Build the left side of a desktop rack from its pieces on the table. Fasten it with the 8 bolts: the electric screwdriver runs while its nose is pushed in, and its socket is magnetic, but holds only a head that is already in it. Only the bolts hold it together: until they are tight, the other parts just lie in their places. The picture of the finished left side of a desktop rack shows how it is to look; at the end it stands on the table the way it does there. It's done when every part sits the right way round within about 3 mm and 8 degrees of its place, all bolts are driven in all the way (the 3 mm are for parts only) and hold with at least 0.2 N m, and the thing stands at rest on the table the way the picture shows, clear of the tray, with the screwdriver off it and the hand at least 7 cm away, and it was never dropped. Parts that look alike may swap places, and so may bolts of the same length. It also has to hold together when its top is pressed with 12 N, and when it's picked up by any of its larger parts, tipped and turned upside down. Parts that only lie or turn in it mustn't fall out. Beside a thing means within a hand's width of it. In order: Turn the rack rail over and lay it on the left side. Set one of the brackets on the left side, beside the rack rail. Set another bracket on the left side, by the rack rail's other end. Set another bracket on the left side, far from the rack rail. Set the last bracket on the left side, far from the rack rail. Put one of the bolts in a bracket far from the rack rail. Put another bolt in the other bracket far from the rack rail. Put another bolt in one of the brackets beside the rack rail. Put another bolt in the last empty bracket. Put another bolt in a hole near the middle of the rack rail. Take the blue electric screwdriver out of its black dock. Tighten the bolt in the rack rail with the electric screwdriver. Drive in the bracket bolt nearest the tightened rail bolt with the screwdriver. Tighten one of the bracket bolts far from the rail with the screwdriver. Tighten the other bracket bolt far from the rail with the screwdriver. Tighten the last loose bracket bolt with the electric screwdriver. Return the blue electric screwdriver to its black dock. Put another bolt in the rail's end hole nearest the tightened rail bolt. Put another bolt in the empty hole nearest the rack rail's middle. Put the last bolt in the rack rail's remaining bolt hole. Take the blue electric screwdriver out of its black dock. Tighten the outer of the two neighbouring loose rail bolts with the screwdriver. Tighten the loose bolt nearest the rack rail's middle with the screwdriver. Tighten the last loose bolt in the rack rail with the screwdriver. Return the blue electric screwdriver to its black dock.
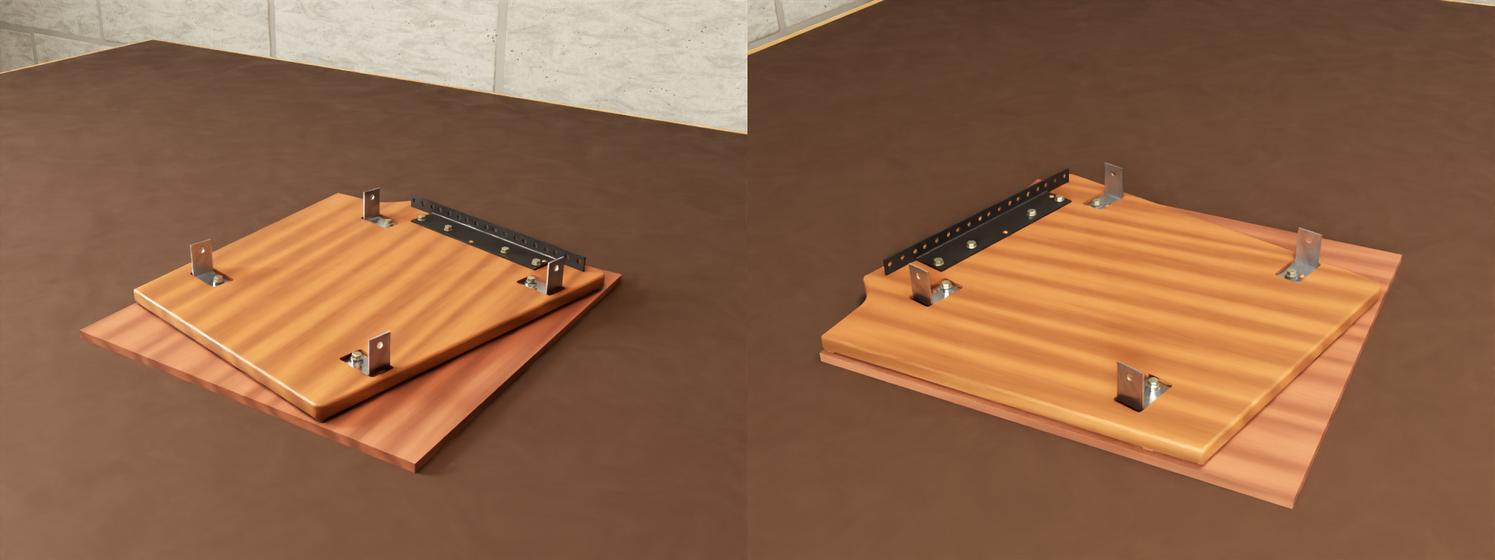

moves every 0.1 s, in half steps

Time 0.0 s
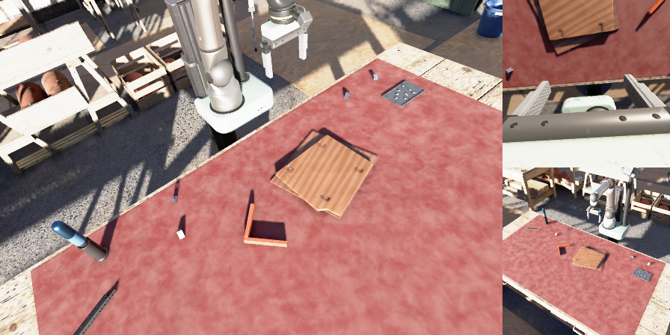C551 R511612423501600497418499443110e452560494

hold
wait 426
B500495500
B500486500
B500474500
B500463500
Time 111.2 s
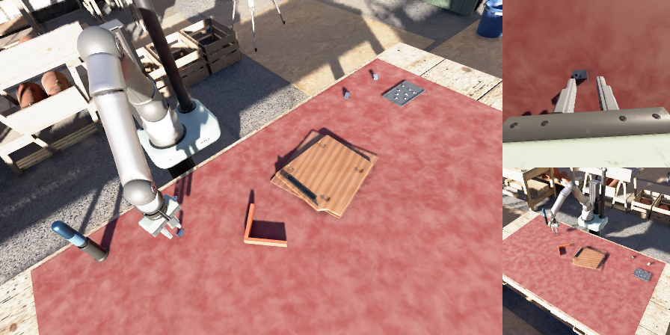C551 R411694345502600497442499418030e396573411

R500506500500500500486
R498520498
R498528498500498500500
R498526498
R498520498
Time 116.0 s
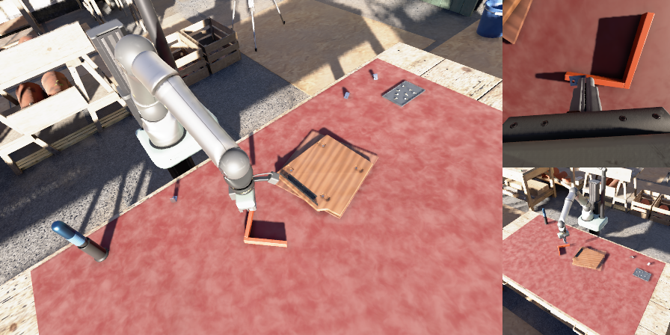C551 R478686358509600503507503400000e417580410

R593498519500472496500
R597502518500474496500
R599506516500474496500
R597504518500472496500
R595502518499472494500
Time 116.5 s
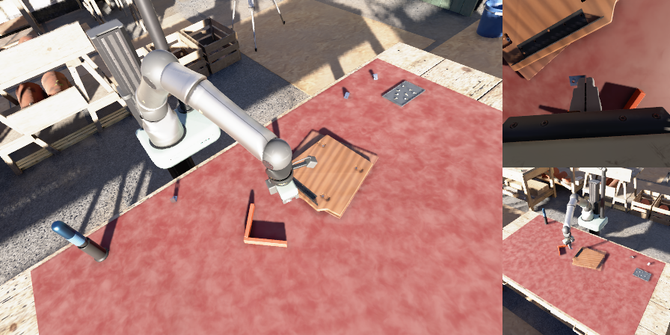C551 R505687363511599506533502406000e429590407

R595502518499472494500
R595504514499474494500
R597504514499474494500
R597502514500474496500
R580514512500478496500
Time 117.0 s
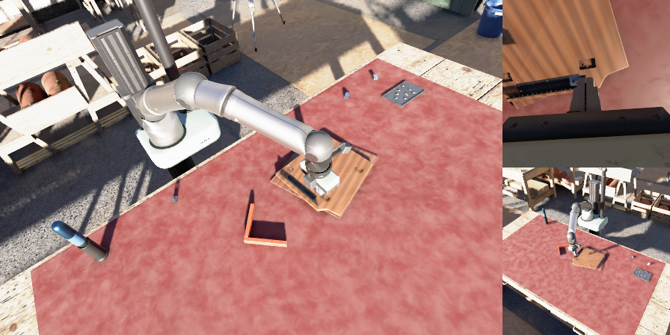C551 R531687368513599509556500417000e445608405

R555530507500484496500
R531532502500490496500
R512526502
R502516502
R500510500
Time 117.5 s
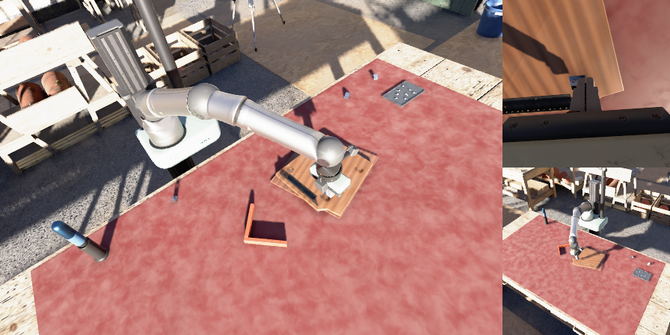C551 R537694369515598509561498421000e451617405

hold
hold
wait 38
R498504496
R493508491502500500500
R491510491
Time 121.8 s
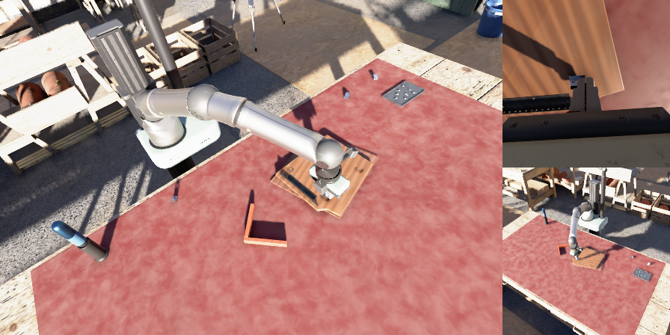C551 R536695368515598510561499421000e450618404

R493508495
R496506499
R498506498
R498504498
R498504498
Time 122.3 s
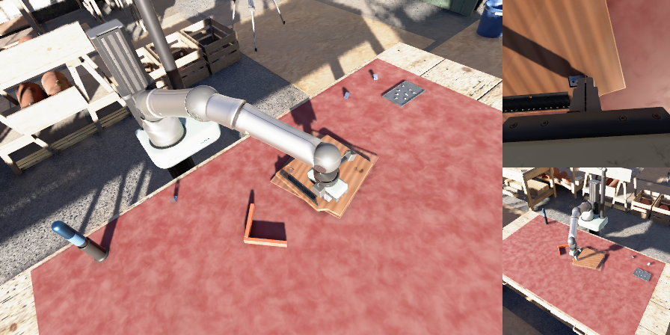C551 R535697367515598510561499421000e450618403

R496506499497500504500
R498506500493500509500
R500504502490500513500
R502502504488500516500
R502504504491500511500
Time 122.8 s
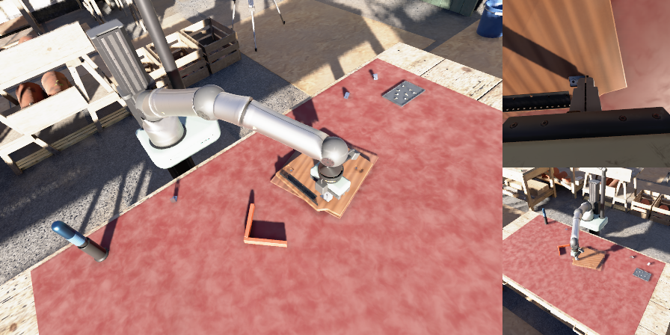C551 R535698368505600502561499421000e454620407

hold
R502504502
hold
hold
hold
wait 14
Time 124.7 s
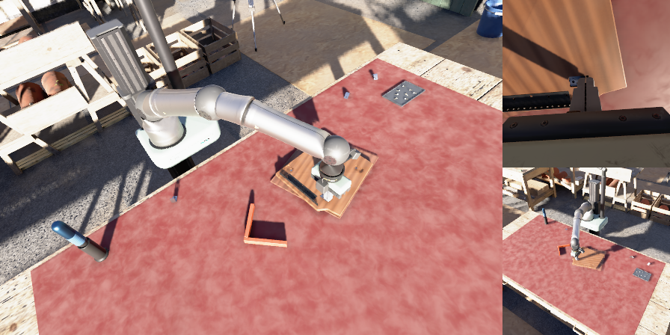C551 R535698368504600502561499421000e455621408

R500504502500500500514
R500504502500500500509
hold
hold
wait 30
R500498500
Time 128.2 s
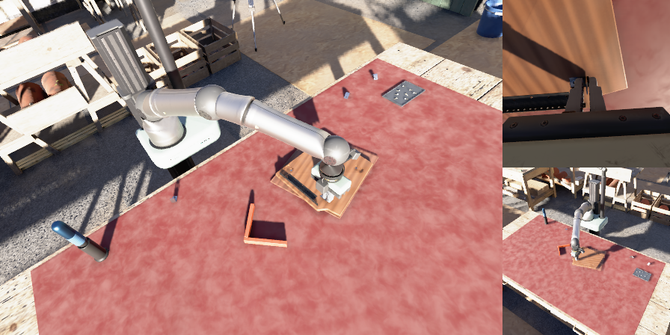C551 R535698368504600502561499421008e455621408

R500486500
R500468500
R484452500500502500500
R462444503500504500505
R436454504500508498500
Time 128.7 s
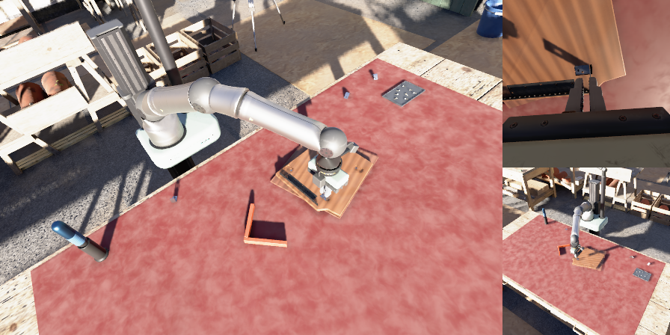C551 R531689368504600501560499420013e451612408

R418476506500510500500
R408492508500512502500
R406498508500512500500
R406500508500512500500e444436519
R408500509502512502503
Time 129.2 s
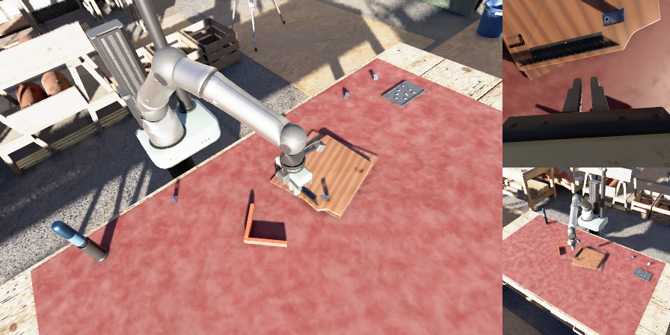C551 R506686370505600500551498414013e433590412

R413500513502510502500
R409500511500512502500
R407500512500512502500
R405498510500510500503
R404500508500510500500
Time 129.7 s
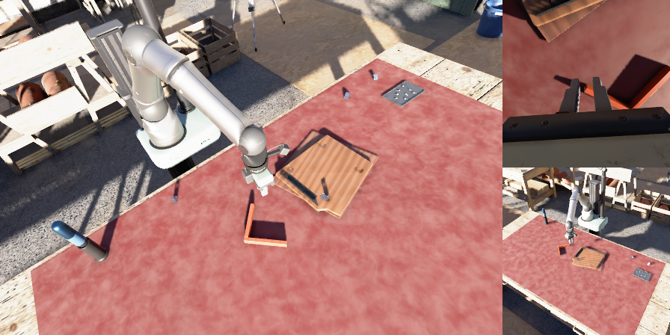C551 R481686373504600500541498409019e418577418

R407502512500512502500
R409504511500512502500
R408502509500512500503
R406502508500512500500
R405502510500512502500
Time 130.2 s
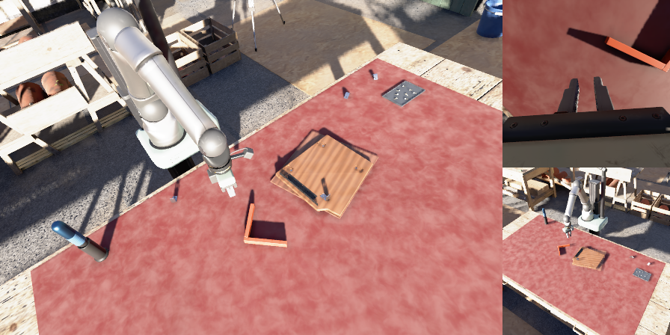C551 R455687375504600499530498405022e405569425

R405502510500510502500
R404500508500510500504
R402498506500512500500
R402500508500512502500
R405502510500512502500
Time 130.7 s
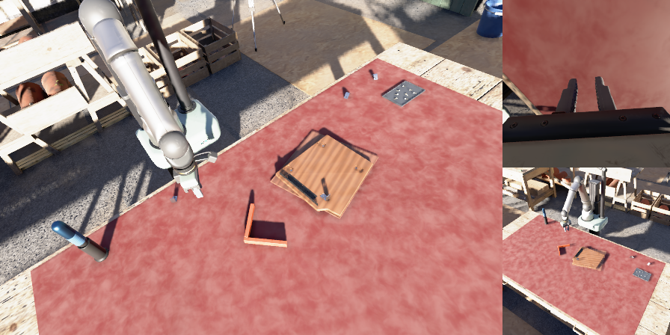C551 R428687377504600499520498402026e394564433

R405500512500512500503
R406500510500510500500
R410502507500510502500
R430516505500510502500
R456534502
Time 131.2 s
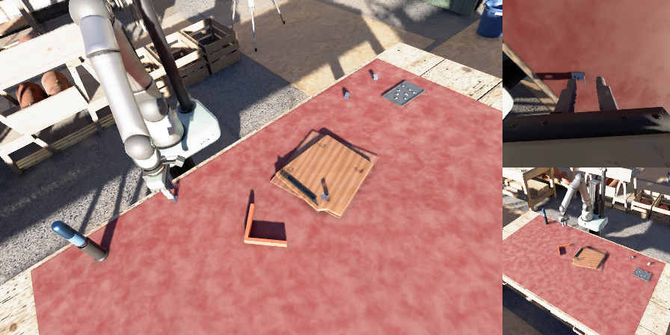C551 R404688379504600498510498400029e387561438

R478536501500502500500
R494526501500502500504
R500514502
R500508502500500502497
hold
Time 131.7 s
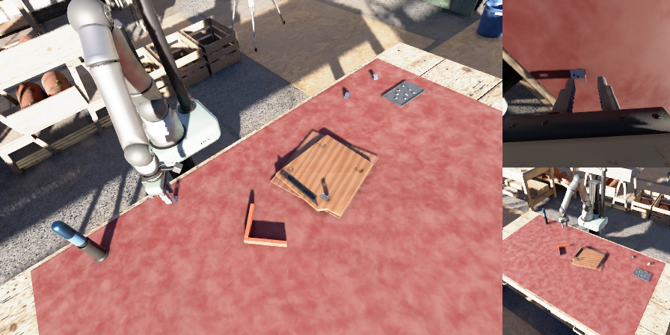C551 R401695380503600498508498400030e388563433

hold
hold
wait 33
R500502500500500500486
R500512500
R500524502500500500484
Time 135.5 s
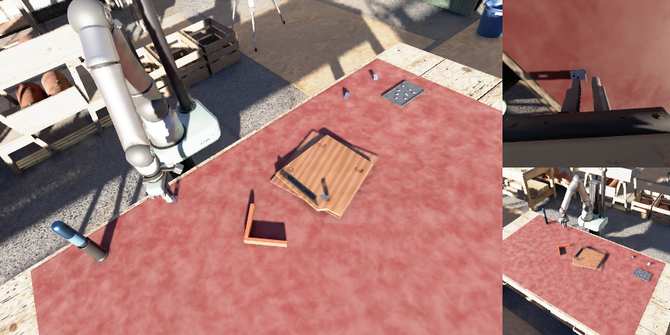C551 R401696380503600498508498400014e388563432

R500528502
R498522502
R498514500
R500508500
R500506500
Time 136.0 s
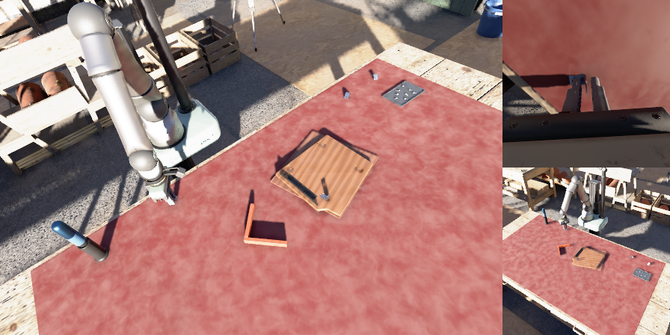C551 R401701380503600498508498400014e389565427

hold
R500502500
R500502502500498500486
hold
R500500500
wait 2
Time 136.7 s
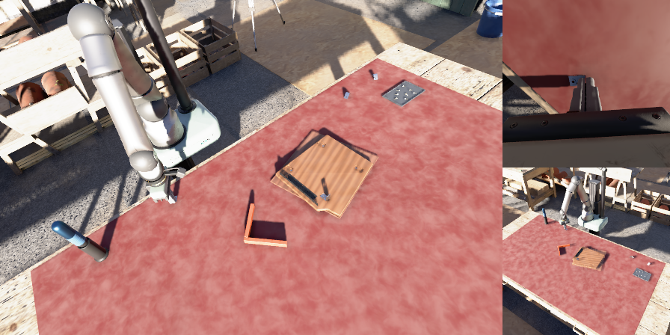C551 R401702380503600498509498400000e389565427

hold
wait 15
R500490500
R500474500
R506454501500504500500
R518434502500512500500
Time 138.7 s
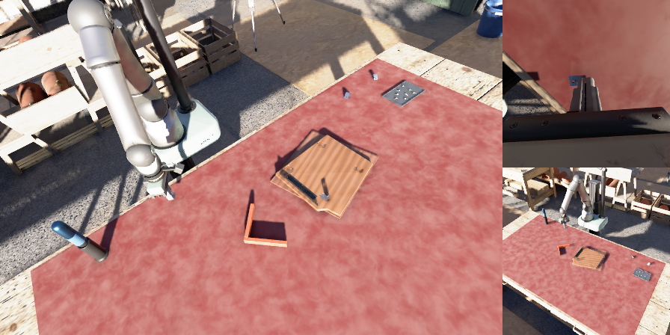C551 R402694380503600498507498400000e388563432

R539438505500524500500
R560462511498540500500
R572484515498550502500
R574494515498552502500
R574500515498554500500
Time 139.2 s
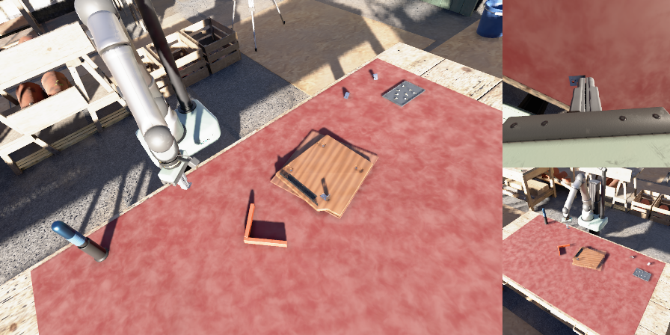C551 R420686383500600496466496406000e391561441

R573502517498554500500
R571500519498552500500
R573498521498552500500
R573498521496554500500
R575498519496554500500
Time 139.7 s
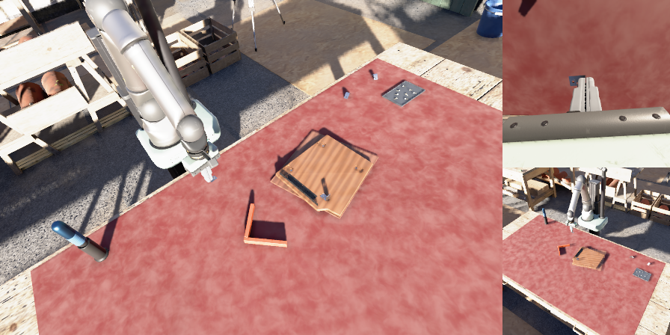C551 R439686388497600494424493435000e398562439

R575498517496554500500
R573500517496552500500
R571502519496552499500
R571502519496554499500
R571500519496554499500
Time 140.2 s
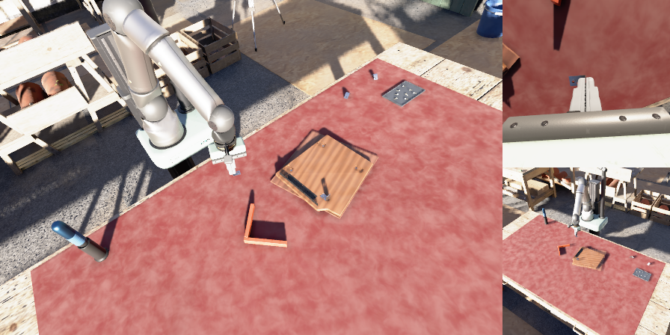C551 R459686392493599492402492480000e408565438

R568500516496554499500
R570500515496554499500
R576502515494552499500
R578502514494552499500
R575500517494552499500
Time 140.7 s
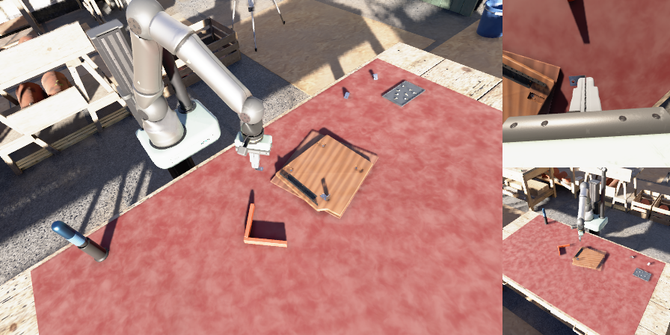C551 R478686396490599492405493531000e421570438

R573498517494552499500
R575498517494554499500
R574500513494554499500
R572504513494552497500
R558516511494542497500
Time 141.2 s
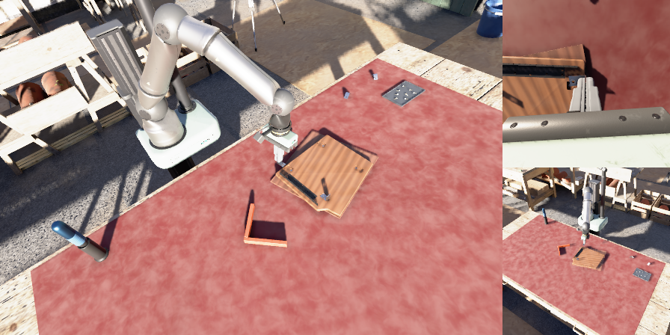C551 R498686401487599492432497573000e436578441

R537534505496528499500
R521538503498514498500
R506530501
R498518500500500500500
R498512498500500500500
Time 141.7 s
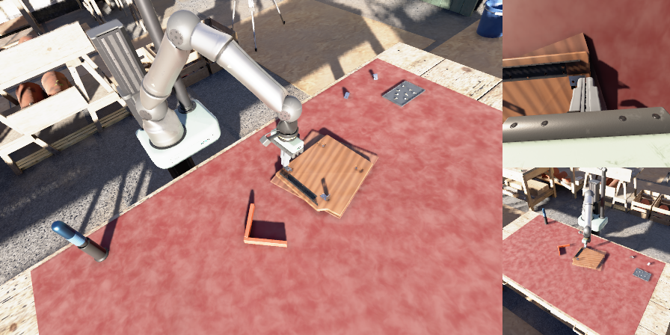C551 R501694402486599492439498579000e443583441

R500508500
hold
R500500500
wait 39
R502502502
R505506507
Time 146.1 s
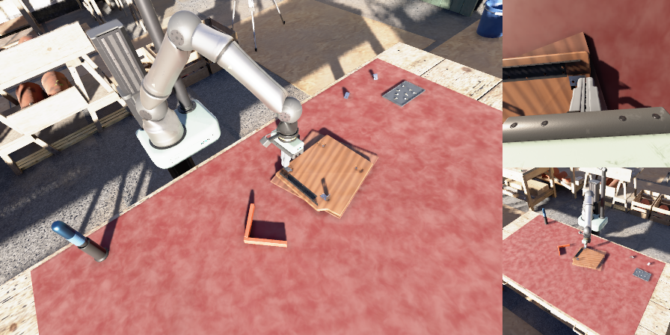C551 R501695402487599492439498579000e443583441

R507510509
R507508507
R506506503
R504506501
hold
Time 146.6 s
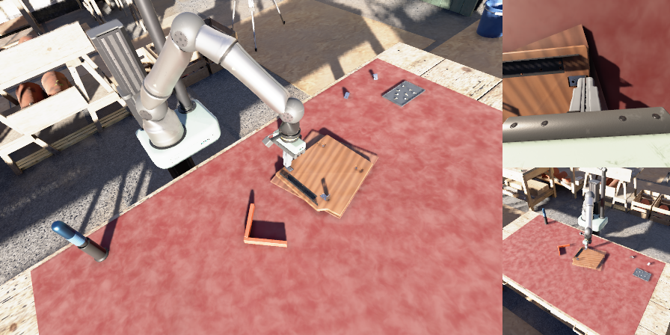C551 R503697403487599492439498579000e445585442

R502502502
R504504501501500496500
R502504500505500491500
R500504500510500487500
R498504500512500486500
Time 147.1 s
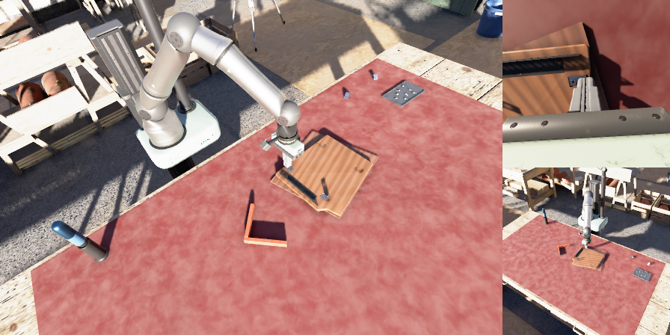C551 R503698403494600497439499579000e443584439

R498504498509500489500
hold
hold
R500504500500500500500
hold
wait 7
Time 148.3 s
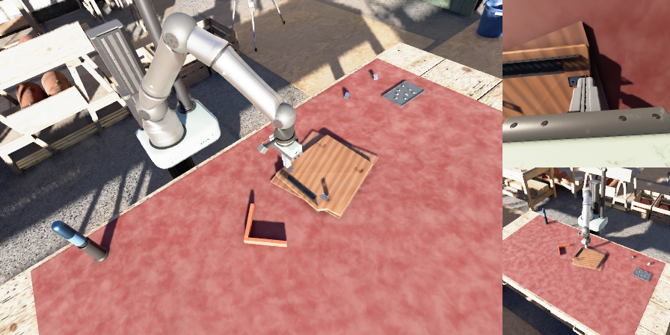C551 R503698403498600500439499579000e441582437

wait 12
R500504500500500500514
R500504500500500500509
hold
hold
hold
hold
hold
hold
hold
hold
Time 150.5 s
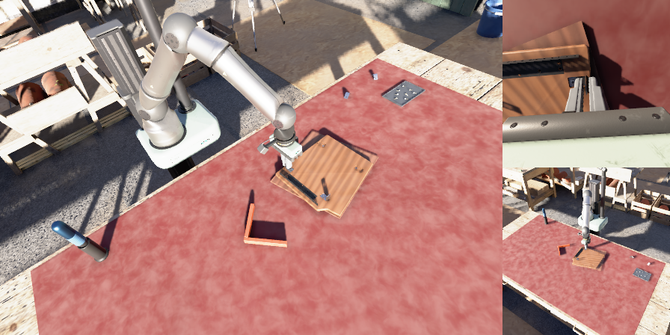C551 R503698403498600500439499579008e441583437

hold
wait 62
R500486500
R500466500
R510450513504498498500
R522442531506496497504
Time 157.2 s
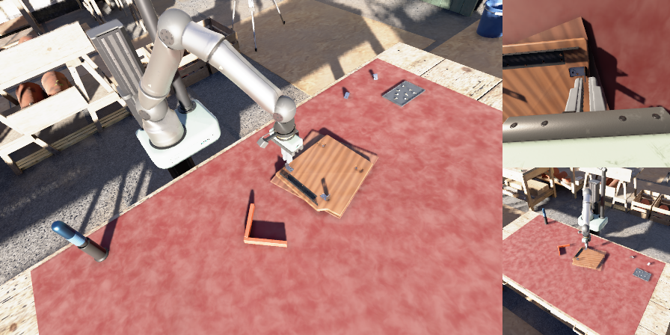C551 R504690405499600501438498579008e438580438

R538456550509496493500
R552484564513494490506
R561498569515494490500
R564500577515494488500
R564498577514494486500
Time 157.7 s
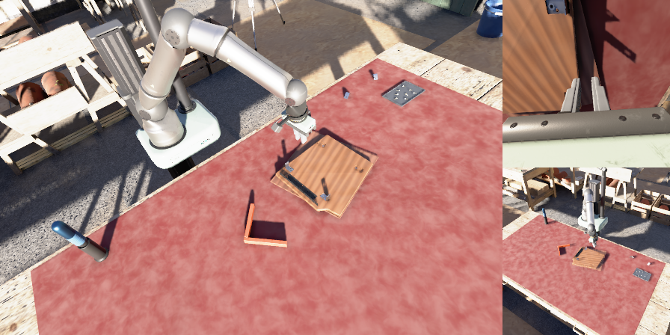C551 R520686424508599514434495575016e440581440

R562500573515494488506
R560504575515494488500
R558506577514494486500
R558504577514494486500
R558502575514492486505
